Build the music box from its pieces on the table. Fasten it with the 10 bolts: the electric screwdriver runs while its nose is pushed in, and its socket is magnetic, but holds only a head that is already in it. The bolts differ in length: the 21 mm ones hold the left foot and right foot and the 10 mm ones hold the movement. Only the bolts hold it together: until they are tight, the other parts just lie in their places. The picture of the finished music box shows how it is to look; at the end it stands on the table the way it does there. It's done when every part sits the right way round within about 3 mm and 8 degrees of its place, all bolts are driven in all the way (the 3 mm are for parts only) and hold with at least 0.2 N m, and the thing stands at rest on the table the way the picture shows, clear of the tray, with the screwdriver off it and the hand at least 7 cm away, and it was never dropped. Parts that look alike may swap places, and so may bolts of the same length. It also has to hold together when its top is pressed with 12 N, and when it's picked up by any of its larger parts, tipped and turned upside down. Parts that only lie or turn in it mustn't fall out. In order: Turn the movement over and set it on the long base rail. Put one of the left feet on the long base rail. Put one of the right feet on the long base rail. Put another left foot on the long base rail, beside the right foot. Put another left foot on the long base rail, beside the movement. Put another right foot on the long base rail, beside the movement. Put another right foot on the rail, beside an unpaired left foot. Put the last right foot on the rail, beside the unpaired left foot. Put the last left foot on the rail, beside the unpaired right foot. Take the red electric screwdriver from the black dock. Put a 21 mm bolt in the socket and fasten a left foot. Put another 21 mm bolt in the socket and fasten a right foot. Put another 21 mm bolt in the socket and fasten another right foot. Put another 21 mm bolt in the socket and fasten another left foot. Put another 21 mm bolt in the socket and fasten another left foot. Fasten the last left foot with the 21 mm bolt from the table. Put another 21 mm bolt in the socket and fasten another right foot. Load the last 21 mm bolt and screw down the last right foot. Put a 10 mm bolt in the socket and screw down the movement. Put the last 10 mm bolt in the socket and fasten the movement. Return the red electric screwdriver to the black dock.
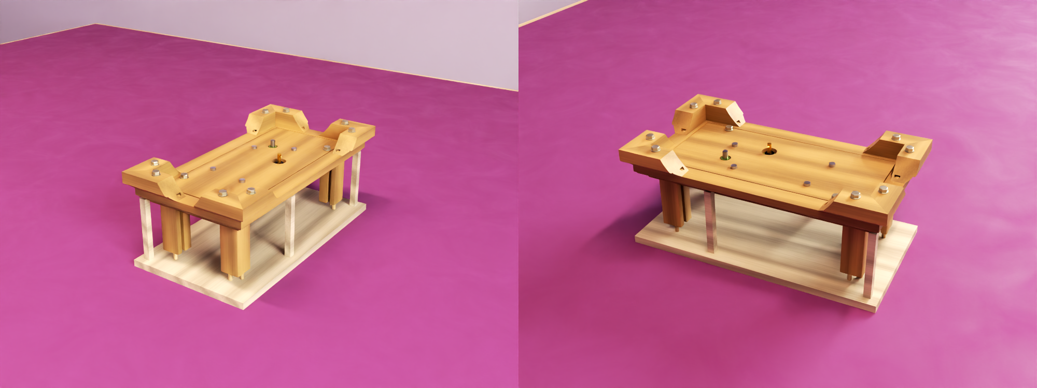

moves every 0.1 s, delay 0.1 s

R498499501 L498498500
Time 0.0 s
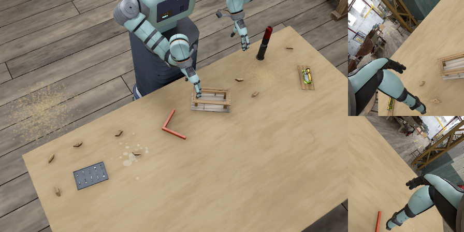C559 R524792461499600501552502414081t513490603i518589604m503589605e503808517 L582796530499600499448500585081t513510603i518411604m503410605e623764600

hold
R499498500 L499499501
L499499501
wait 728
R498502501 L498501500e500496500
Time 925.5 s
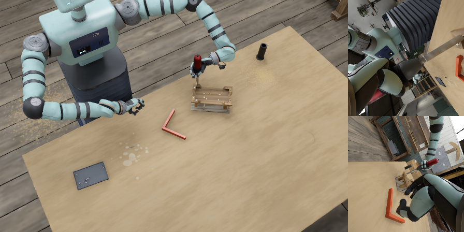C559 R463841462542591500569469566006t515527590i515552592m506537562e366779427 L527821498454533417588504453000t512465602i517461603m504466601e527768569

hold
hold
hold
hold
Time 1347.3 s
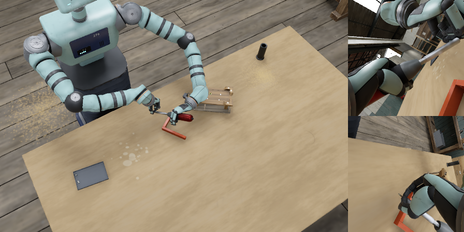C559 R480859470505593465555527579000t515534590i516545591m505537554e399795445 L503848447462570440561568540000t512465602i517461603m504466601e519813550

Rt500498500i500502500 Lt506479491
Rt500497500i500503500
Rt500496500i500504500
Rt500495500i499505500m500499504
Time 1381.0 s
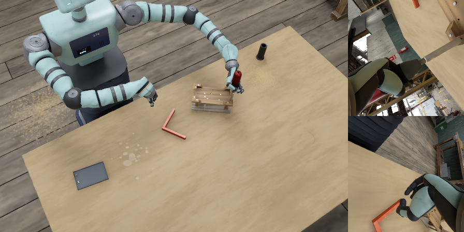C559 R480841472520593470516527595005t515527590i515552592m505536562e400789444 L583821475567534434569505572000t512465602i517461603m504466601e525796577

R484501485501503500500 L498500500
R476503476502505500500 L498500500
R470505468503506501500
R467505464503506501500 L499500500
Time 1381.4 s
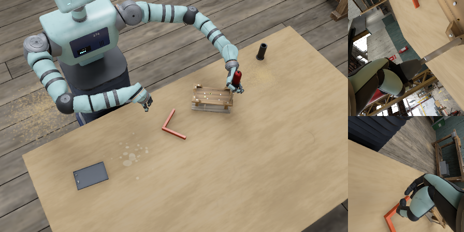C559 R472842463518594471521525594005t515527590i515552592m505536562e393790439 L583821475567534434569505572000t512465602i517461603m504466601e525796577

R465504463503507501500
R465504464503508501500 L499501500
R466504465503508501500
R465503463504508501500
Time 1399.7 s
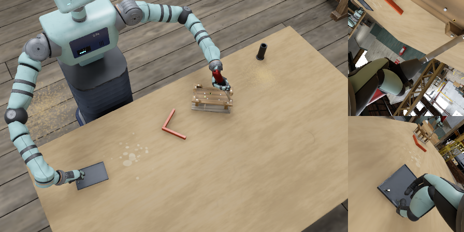C559 R392868384498600500592502538005t515527590i515553592m505536562e336803431 L568818479573497432566481572000t512465602i517461603m504466601e517808590

R494502512500518499500
R494502512500518499500
R495501511500518500500
R496502509500514500500
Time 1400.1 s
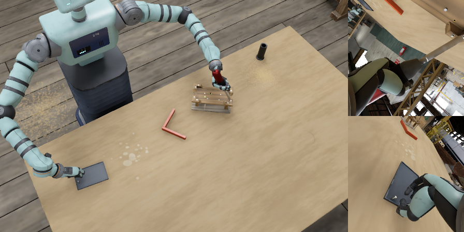C559 R390869389497600500599503511005t515527590i515553592m505536562e323802435 L568818479573497432566481572000t512465602i517461603m504466601e517808590

R498504506500508499500
R499506503
R501506501
R504504500
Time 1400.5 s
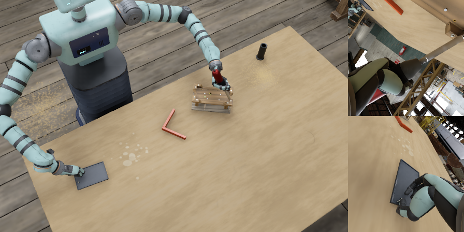C559 R390872391498600500600502500005t515527590i515553592m505536562e319801436 L568818479573497432566481572000t512465602i517461603m504466601e517808590

R506501501
R508499501
R509498501
R508498501
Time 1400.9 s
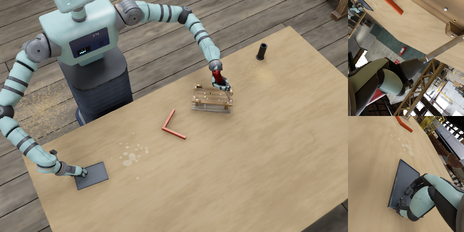C559 R393873391498600500600502501005t515527590i515553592m505536562e321802436 L568818479573497432566481572000t512465602i517461603m504466601e517808590

R508499501
R506496501
R503490501
R500485501
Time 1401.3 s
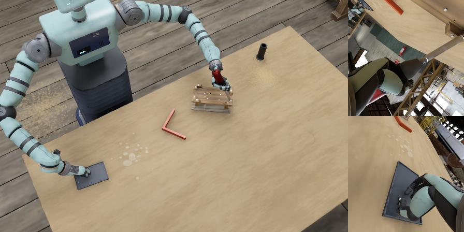C559 R397872391498600500600502501005t515527590i515553592m505536562e323803435 L568818479573497432566481572000t512465602i517461603m504466601e517808590

R498482501
R498485500
R499492500
hold
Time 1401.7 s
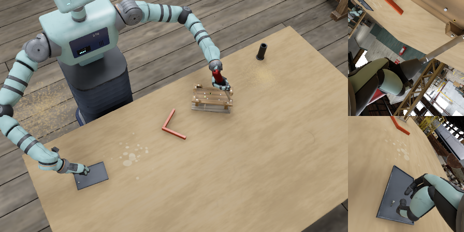C559 R396866391498600500600502501005t515527590i515553592m505536562e322799434 L568818479573497432566481573000t512465602i517461603m504466601e517808590

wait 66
Lt506480491
hold
R499498501500501500500
R497497501501505499500 L496493501
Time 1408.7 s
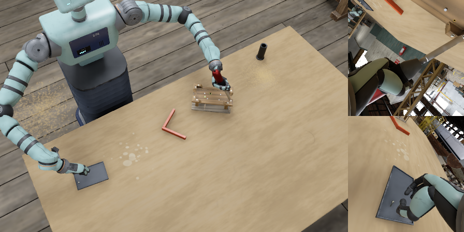C559 R397866391498600500600502500005t515527590i515553592m505536562e322799434 L568818479573497432566481572000t512465602i517461603m504466601e517808590

R496496501501510498500 L494489502
R494496501502514498500 L495490502
R493496500502517498500
R494496500502518498500 L498497501
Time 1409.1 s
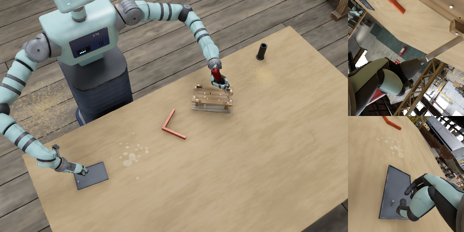C559 R395865391500600503599500483005t515527590i515553592m505536562e319797435 L566815479573497432566481573000t512465602i517461603m504466601e518806592

R494496501502518498500
R494496502502518498500
R495495502502518498500
R494495501503518498500
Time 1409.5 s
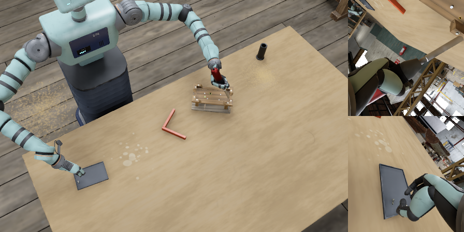C559 R393864392504600505590498457005t515527590i515553592m505536562e314793436 L566816479573497432566481572000t512465602i517461603m504466601e518805592

R494496501503519498500
R494497502502519498500
R495497501502519498500
R495498501502518497500
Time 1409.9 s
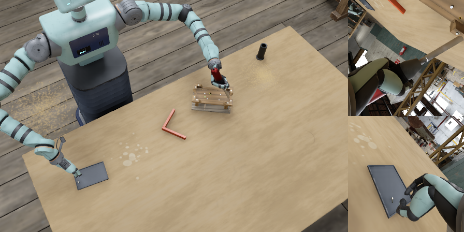C559 R391863392509599507574498433005t515527590i515553592m505536562e311789438 L566816479573497432566481572000t512465602i517461603m504466601e518805592

R495498501502518497500
R495498501502519498500
R496499501502519498500
R496500501503519498500
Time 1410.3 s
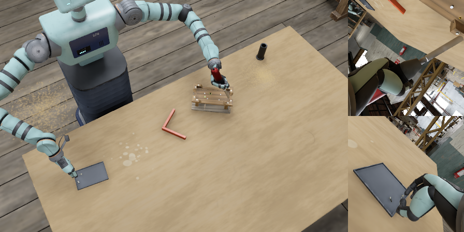C559 R390862392514599506552498415005t515527590i515553592m505536562e309792440 L566815479573497432566481572000t512465602i517461603m504466601e518805592

R496500501503518498500
R496501501502518498500
R497503502502518498500
R498506501501513499500
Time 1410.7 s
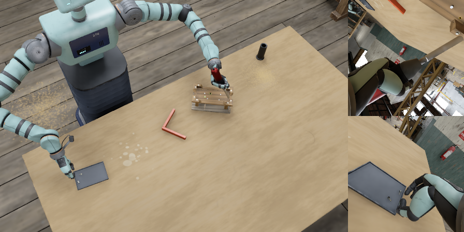C559 R389863392519598505526500403005t515527590i515553592m505536562e309795441 L566816479573497432566481572000t512465602i517461603m504466601e518805592

R498510501501507499500
R499507501500504499500
hold
hold
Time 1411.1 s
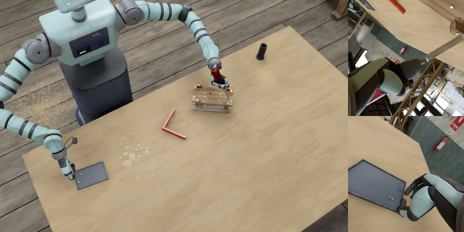C559 R389867392521598504515501401005t515527590i515553592m505536562e310800441 L566816479573497432566481572000t512465602i517461603m504466601e518805592

hold
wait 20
R500501501500499500500 L497498499500500501500
R506506502500496500500 L491499494499501504500
R511510503500494500500 L484500488498502508500
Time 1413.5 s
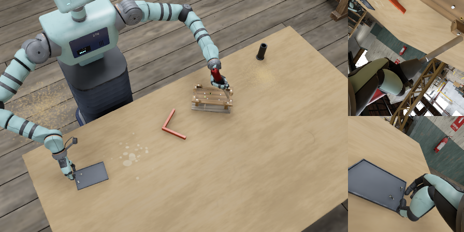C559 R389868393521598504517501401005t515527590i515553592m505536562e310800441 L566816479573497432567482573000t512465602i517461603m504466601e518806592

R510510503500495500500 L477501482497503512500
R506509502500497500500 L473501479496504515500
R503509502 L473501480495504517500
R500508502 L475502481495504517500
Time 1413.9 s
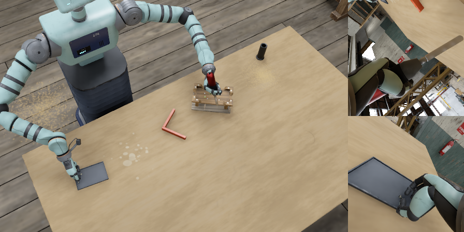C559 R393873393520598506523501403005t515527590i515553592m505536562e313804440 L556818470570507429572500570000t512465602i517461603m504466601e519807588

R499504501t499502499i500497499 L477502482495505517500
Rt500503499i501496498m500500498 L479502483495505517500
R499502500i501496498m500500497 L480502483494505516500
L480502483494505516500
